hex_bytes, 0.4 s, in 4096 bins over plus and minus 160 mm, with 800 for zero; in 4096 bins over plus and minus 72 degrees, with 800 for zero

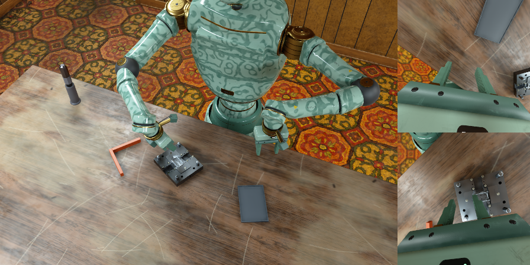R -133 1190 920, 33 91 27, 62 1 -79, 41. L 228 1157 859, -1 100 0, -99 -1 -11, 56. Base. Camera 1279, -1 77 63, 100 2 0

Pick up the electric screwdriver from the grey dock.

7A14FB68C7E679FA617E48008008008008008007EB800800800
